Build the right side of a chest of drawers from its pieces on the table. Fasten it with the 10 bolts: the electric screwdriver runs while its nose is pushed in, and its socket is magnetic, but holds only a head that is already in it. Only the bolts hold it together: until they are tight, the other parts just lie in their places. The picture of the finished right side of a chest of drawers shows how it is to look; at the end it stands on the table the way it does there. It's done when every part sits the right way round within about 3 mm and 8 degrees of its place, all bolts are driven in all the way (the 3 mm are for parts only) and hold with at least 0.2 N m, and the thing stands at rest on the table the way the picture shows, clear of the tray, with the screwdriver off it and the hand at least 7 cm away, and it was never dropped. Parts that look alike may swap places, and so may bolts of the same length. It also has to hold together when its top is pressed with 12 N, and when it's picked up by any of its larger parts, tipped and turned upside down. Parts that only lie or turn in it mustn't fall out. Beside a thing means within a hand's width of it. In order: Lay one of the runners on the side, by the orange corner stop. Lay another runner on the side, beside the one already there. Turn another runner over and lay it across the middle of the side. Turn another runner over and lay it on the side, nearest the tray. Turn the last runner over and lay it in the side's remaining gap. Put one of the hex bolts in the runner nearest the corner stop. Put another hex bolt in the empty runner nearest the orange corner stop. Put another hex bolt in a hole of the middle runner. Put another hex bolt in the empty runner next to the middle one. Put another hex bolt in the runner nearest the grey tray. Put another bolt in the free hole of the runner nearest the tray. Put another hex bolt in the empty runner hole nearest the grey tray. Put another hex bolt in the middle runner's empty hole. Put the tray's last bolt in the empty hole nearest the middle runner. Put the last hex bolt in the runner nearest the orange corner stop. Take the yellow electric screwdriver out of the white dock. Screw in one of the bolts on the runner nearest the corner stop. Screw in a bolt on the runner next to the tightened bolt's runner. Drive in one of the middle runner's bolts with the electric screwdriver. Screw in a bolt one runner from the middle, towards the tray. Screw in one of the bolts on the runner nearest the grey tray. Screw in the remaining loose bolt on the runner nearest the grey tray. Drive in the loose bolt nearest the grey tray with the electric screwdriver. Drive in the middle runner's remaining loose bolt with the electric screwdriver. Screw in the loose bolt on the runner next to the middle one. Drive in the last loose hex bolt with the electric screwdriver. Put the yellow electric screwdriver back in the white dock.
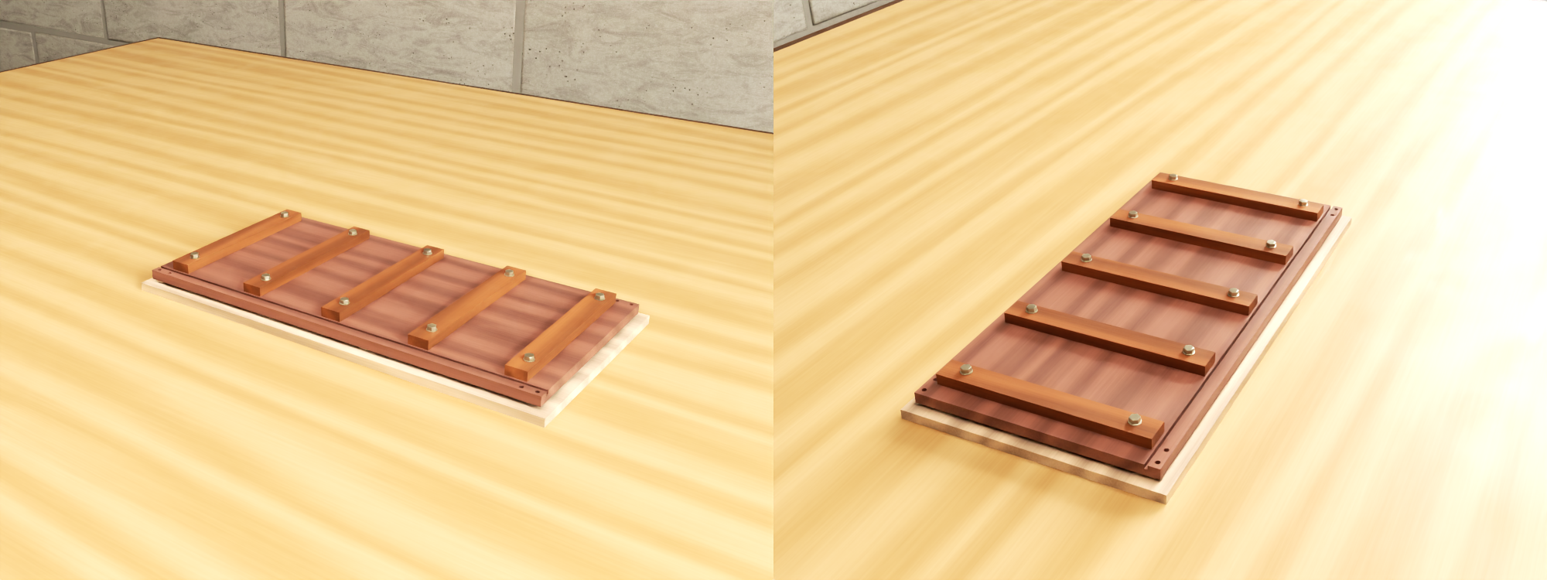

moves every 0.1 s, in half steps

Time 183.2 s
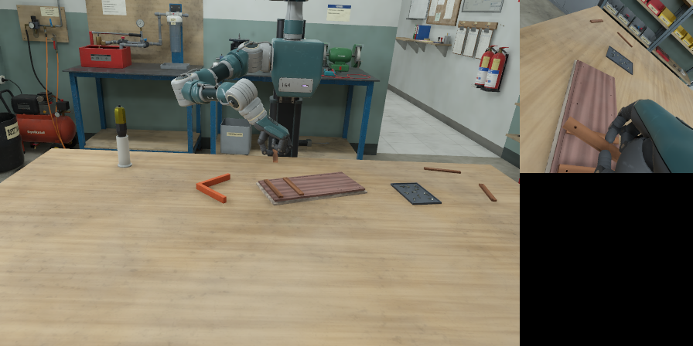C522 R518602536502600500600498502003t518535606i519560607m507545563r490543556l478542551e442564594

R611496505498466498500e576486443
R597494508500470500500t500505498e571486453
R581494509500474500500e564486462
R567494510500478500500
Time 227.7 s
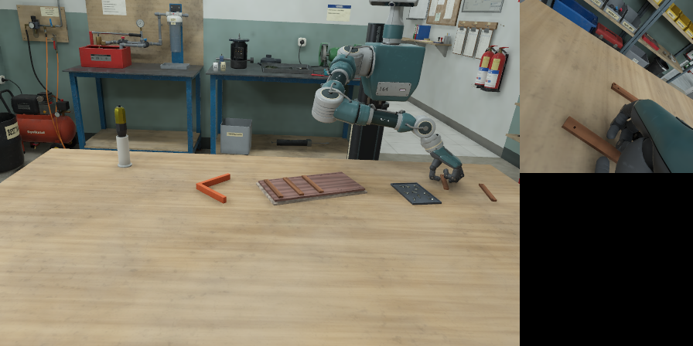C522 R664630561501600499595498469014t518526606i518567608m506544574r490540566l478540559e560570586

R502506502
R502506502
R500506502
R500506502t500503500i500497500
Rt500502500i500498500
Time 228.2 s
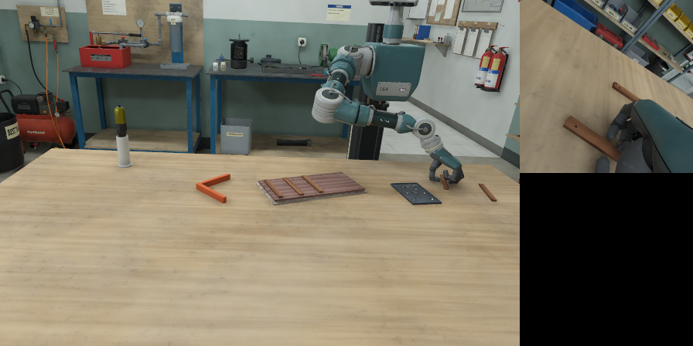C522 R664630561502600499595498469014t518527606i518567607m506544574r490540566l478540559e560571586

Rt500504499i500496499m500500497r500500498l501500499
R502506502t500506498i500495498r500500497l501500497
R502506502m500500497
Ri500497499m500500497r500500497
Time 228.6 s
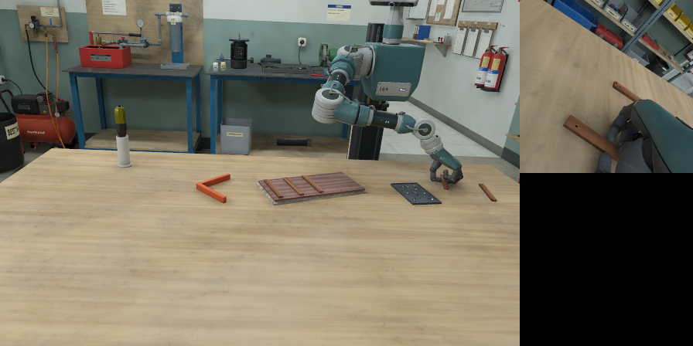C522 R664631561501600499595498469006t518532604i518562606m506544571r490540564l479540557e561571586

Rt500502500i500498500m500500497r500500497l500500498
R500504502t500502500i500498500m500500497l500500498
Rt500502500i500497500m500500497r500500497l500500498
R500506502t500503500m500500497r500500497l500501498
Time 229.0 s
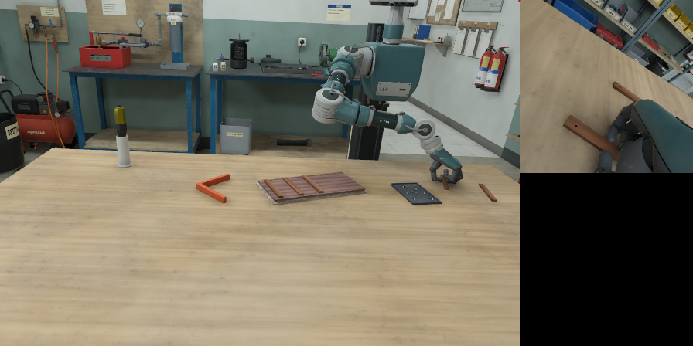C522 R664631561502600499595498469003t517534604i518561606m507544568r490540561l479540555e561571586

Ri500496500m500500497l500501498
Rt501503500m500500497r500501497l500501498
Rl500501498
Rt501504499m500501498
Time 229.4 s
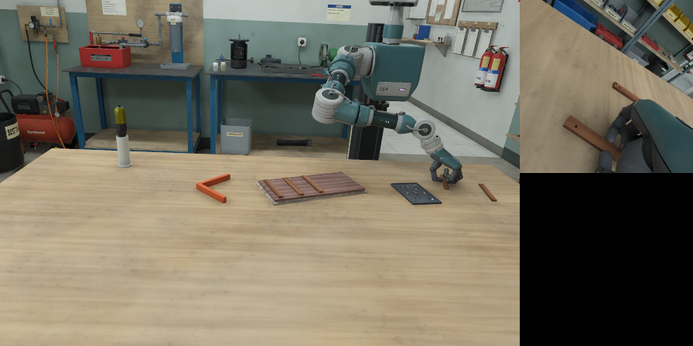C522 R664631561502600499595498469003t518534605i518560606m507544564r490541557l478541552e561571586

Ri501496499r499501499
hold
Rr499502499
hold
Rt500504499
Re505584540
hold
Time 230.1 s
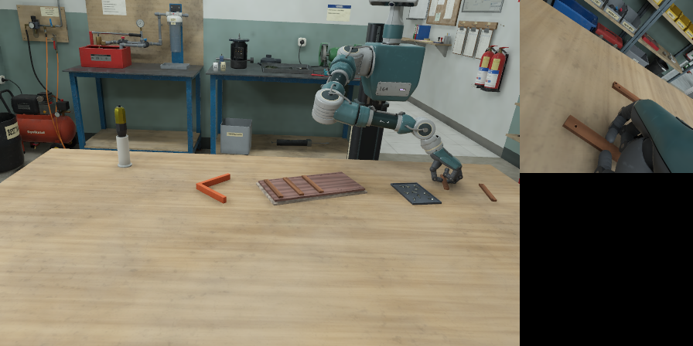C522 R664631561502600499595498469003t518534605i519560606m507545563r489543556l478542551e561576588

Ri500496499
hold
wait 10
R498506502
R492492501500500502500
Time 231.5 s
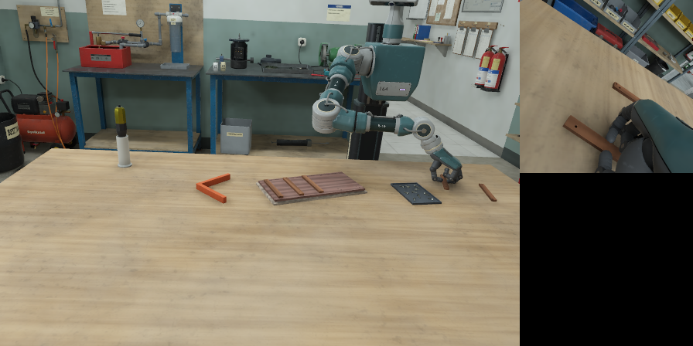C522 R664631561502600499595498469003t517534605i518560607m507545563r489543556l478542551e561581591

R480472499500496502500
R458454497500492500500t501505498i501495498
R434448496500486500500
R413452492500480500500
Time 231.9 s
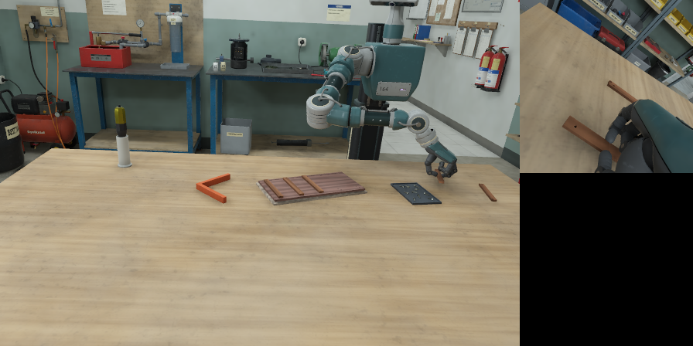C522 R656624560501600499596498474003t518534606i518560607m507545563r489543556l478542551e554577591

R405458488500478500500
R401466487500478500500
R399472487500476500500
R395480489500476500500
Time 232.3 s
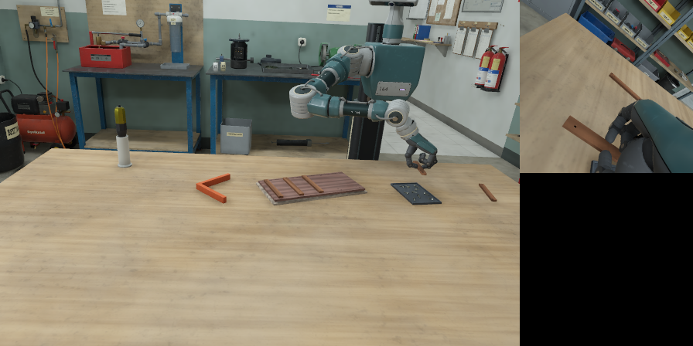C522 R636616557502600499599498489003t518534606i518560607m507545563r489543556l478542551e540570598

R393486489500476502500
R393492489500478502500
R395494489500476500500
R395496489500476500500e464482532
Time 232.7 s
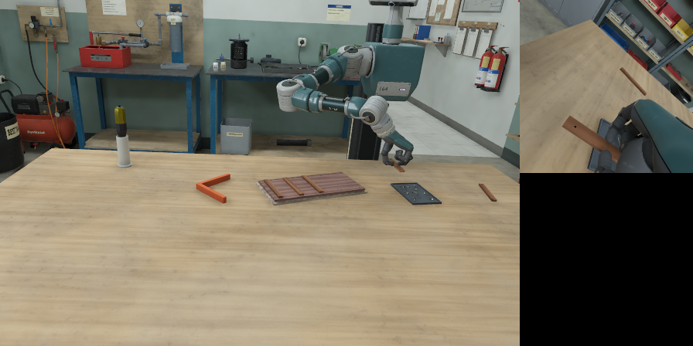C522 R614614555502600499600498505003t518534606i518560607m507545563r489543556l478542551e530567606

R393498489500476500500
R393504487500476502500
R395512487500476502500
R401524487500478500500
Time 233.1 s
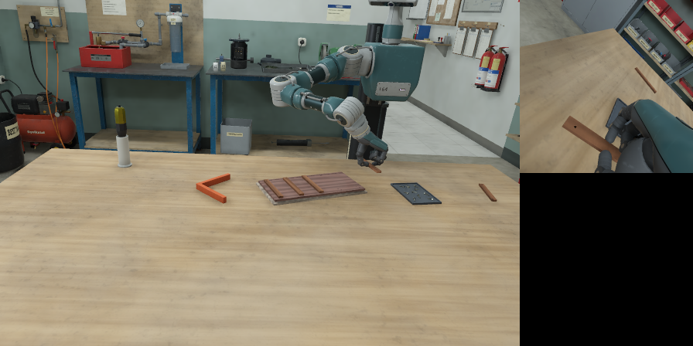C522 R592615552502600499598498522003t518534606i518560607m507545563r489543556l478542551e524564611

R409534490500480500500i501495498
R431540493500486502500
R460538497500490502500
R486526499
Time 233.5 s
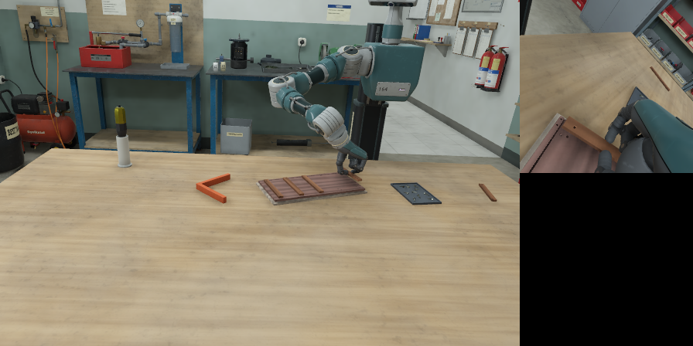C522 R578622550503600499595497532003t518534606i519560607m507545563r489543556l478542551e524566613

R498510500
hold
hold
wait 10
Rt500505498
